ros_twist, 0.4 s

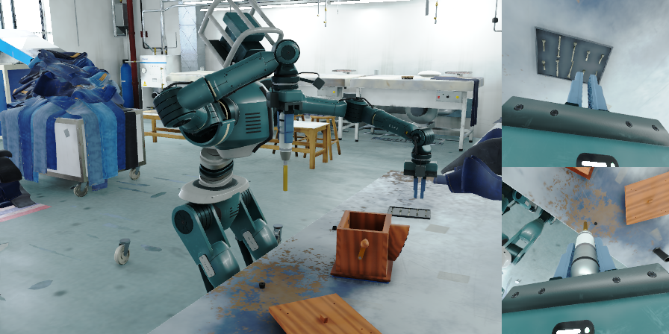R 400 -341 382, 0 0 -100, 76 -64 0, 32. L 567 338 75, 0 0 -100, 97 23 0, 10. Base. Camera 1020 -1482 623, -52 82 -24, 85 53 -2

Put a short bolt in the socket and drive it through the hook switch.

right_twist: {linear: {x: 0.000, y: 0.000, z: 0.000}, angular: {x: 0.00, y: 0.00, z: 0.00}}
right_gripper: {position: 0.000}
left_twist: {linear: {x: -0.001, y: 0.003, z: -0.037}, angular: {x: 0.01, y: 0.00, z: 0.02}}
left_gripper: {position: 0.010}
cmd_vel: {linear: {x: 0.000, y: 0.000}, angular: {z: 0.000}}
